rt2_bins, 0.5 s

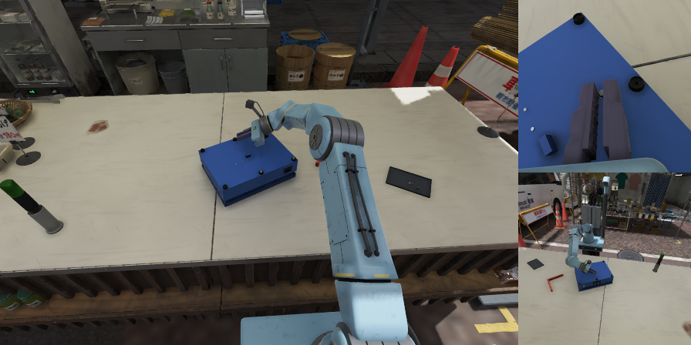R 749 207 130, 3 90 -44, 100 -3 0, 6. Base. Camera 21 180 688, 69 -4 -72, -6 -100 0

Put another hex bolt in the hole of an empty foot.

0 133 138 123 131 128 133 255 128 128 128
